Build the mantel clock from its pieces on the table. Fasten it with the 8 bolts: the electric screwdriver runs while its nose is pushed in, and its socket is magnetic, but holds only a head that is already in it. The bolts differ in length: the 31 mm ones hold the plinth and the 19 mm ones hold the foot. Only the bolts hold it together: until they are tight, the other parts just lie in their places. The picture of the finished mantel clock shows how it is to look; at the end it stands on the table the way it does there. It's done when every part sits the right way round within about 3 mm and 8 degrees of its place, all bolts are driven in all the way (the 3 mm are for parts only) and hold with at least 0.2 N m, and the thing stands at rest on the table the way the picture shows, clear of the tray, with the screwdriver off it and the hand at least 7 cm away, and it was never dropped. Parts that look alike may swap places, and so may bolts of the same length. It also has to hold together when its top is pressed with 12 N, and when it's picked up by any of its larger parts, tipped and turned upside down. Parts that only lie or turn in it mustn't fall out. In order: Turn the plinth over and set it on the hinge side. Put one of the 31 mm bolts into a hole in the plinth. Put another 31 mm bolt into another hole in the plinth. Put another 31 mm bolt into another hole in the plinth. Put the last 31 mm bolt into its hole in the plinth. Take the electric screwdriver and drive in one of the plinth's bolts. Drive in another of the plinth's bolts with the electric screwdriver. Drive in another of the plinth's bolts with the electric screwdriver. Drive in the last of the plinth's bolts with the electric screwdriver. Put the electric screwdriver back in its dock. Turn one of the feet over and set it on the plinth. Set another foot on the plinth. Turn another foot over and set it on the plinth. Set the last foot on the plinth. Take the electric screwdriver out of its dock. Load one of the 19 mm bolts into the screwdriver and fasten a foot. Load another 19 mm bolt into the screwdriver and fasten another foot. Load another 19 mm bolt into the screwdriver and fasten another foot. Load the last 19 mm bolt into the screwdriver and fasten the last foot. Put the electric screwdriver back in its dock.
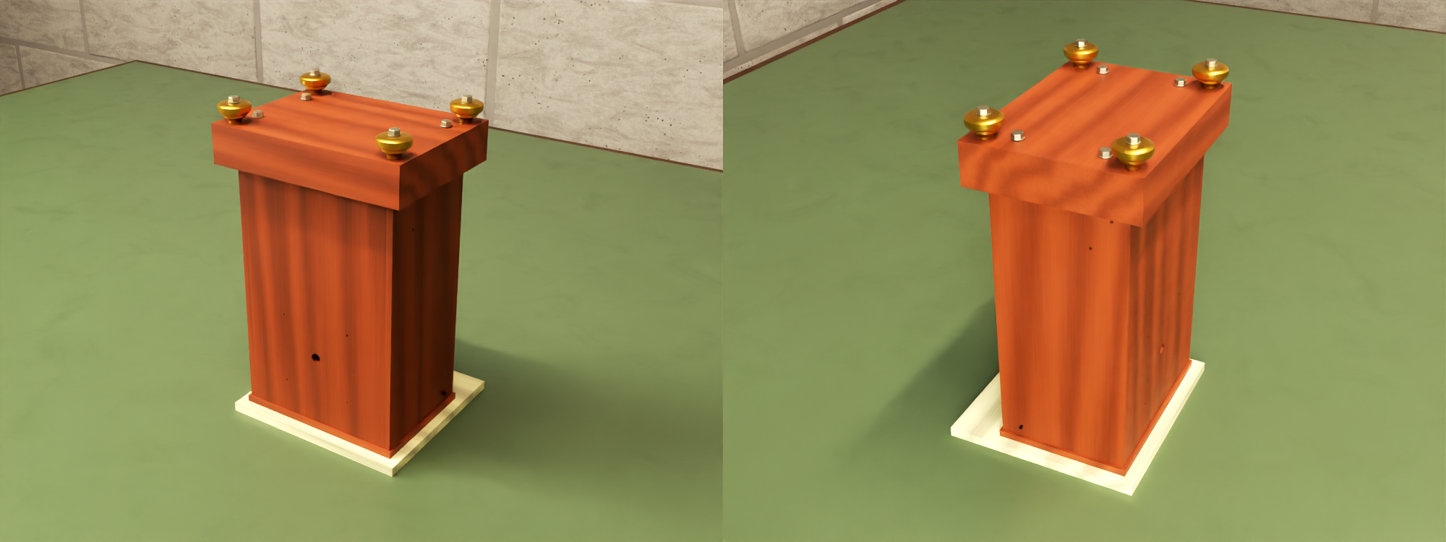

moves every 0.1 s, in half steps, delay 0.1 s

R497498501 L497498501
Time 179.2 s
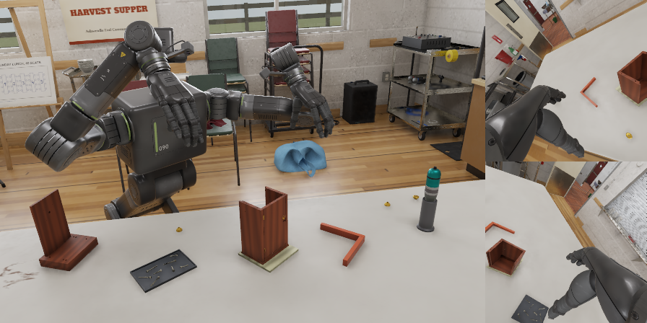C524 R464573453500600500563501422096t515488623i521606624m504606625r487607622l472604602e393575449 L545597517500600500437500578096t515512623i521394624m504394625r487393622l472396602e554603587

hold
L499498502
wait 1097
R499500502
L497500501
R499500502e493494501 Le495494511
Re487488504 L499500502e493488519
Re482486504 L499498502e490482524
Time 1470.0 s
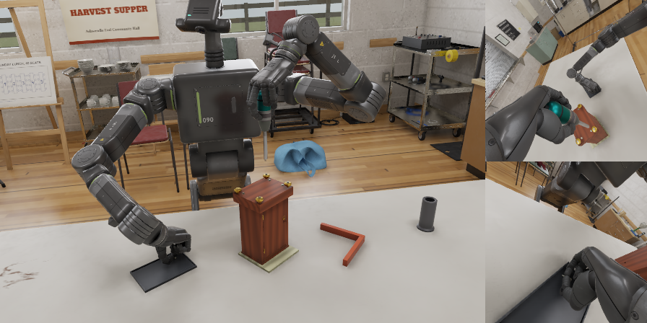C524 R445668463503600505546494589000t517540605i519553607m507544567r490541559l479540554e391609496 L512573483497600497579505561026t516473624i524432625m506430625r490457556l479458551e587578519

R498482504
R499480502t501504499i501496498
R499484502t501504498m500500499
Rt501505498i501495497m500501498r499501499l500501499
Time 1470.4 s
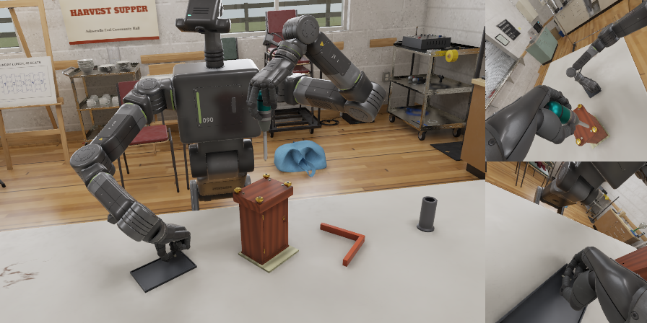C524 R445666463503600505546494589000t517540606i519553608m507544567r490541559l479540554e390608496 L512573483497600497579505561026t516473624i524432625m506430625r490457556l479458551e587578519

Rt501506497i501494496r499501498
Rm500501498l500501498
Rm500500498r500501498
Rr500501498
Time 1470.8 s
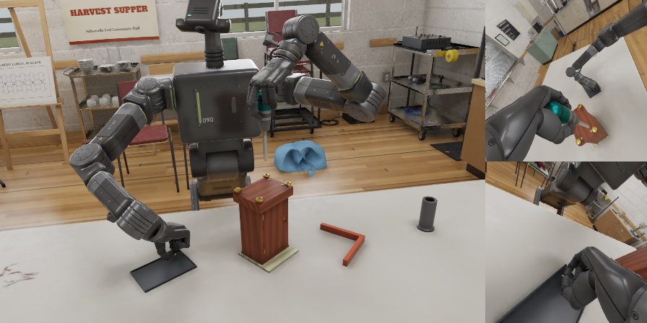C524 R445665463503600505546494589000t518540606i519553608m507545564r490543557l478542552e390608496 L512573483497600497579505561026t516473624i524432625m506430625r490457556l479458551e587578519

hold
Rm500500499l500500499
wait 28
Lt502475491i498511497m500514495
Lt502478493i498509498m500512496
Lt501480494i498508498m500511496
Lt501482495
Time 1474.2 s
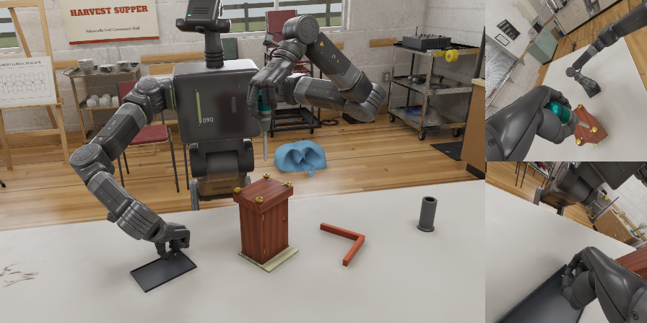C524 R445665463503600505546494589000t518540606i519553608m507545563r490543556l478542551e390608496 L512573483497600497579505561027t516473624i523432625m507430625r490457556l479458551e587578519

Lt501483495i499507498m500510497
Lt501483495
Lt501484495m500509497
Lt500484496i499506499
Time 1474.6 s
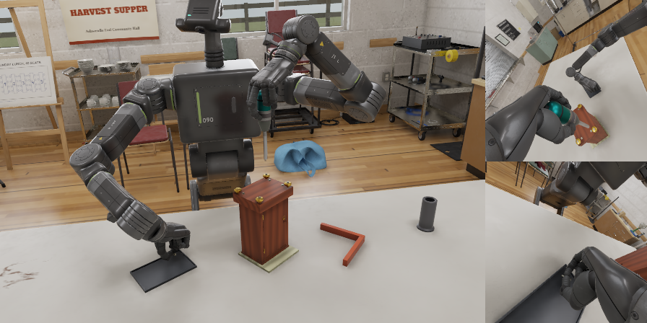C524 R445665463503600505546494589000t518540606i519553608m507545563r490543556l478542551e390608496 L512573483497600497579505561027t516473624i523432625m507430625r490457556l479458551e587578519

Lt500485496
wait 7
Lm500508497
hold
hold
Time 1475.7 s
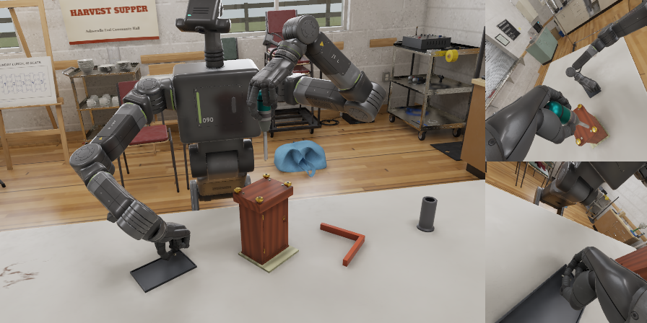C524 R445665463503600505546494589000t518540606i519553608m507545563r490543556l478542551e390608496 L512573483497600497579505561027t515473624i523432625m507430625r490457556l479458551e587578519

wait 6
Rt500505497
Lt501485496
hold
hold
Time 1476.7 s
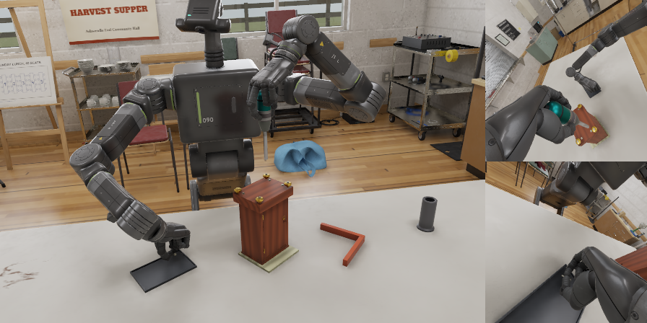C524 R445665463503600505546494589000t517540606i519553608m507545563r490543556l478542551e390608496 L512573483497600497579505561027t515473624i523432625m507430625r490457556l479458551e587578519

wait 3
R499496502
R499492502
R502482501501500498500
R504468502498500495500
R508454502494500490500
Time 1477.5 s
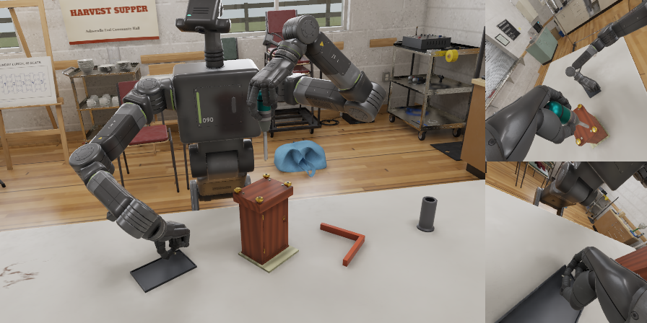C524 R445663463504600505546493589000t517540606i519553608m507545563r490543556l478542551e389607496 L512573483497600497579505561027t515473624i523432625m507430625r490457556l479458551e587578519

R520436501489500483500
R530424502488500476500
R537426503485502472500e475484505
R537434503483502471500
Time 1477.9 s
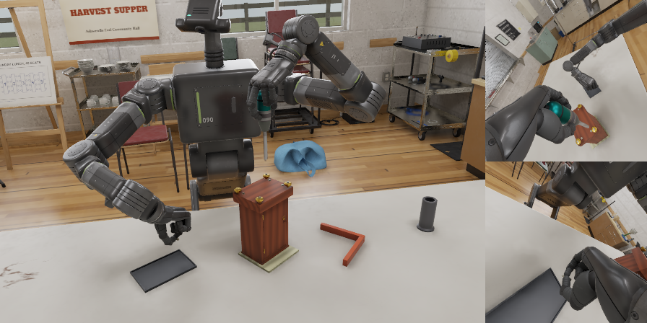C524 R450651463515599498545494589000t517540606i519553608m507545563r490543556l478542551e385605496 L512573483497600497579505561027t515473624i523432625m507430625r490457556l479458551e587578519

R538440501484502469500
R539446502482500469500
R538452501482500469500
R538454501484502469500
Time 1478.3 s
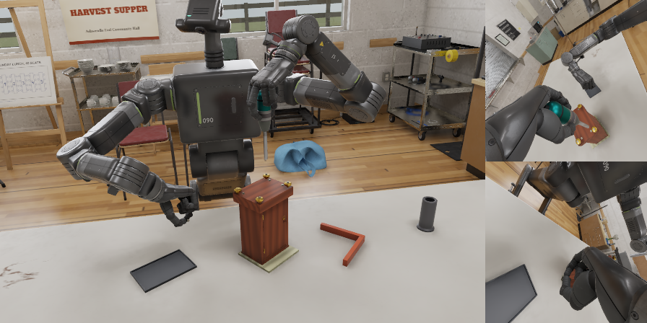C524 R460637462539591484545496589000t517540606i519553608m507545563r490543556l478542551e380604499 L512573483497600497579505561027t515473624i523432625m507430625r490457556l479458551e586578519

R539456502484502469500
R541458503482500469500
R542458501482500469500e495510509
R542460501482502469500 L499496502
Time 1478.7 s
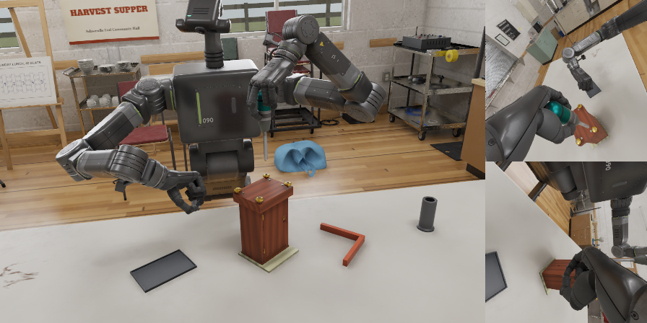C524 R468628462556579475545497589000t517540606i519553608m507545563r490543556l478542551e379606500 L512573483497600497579505561027t515473624i523432625m507430625r490457556l479458551e586578519

R542462501481502470500 L497498496500502500500
R546464503484500469500 L495498488500506500500
R550462503484500469500 L489494474500512500500
R554462500482502469500 L482488460500520500500
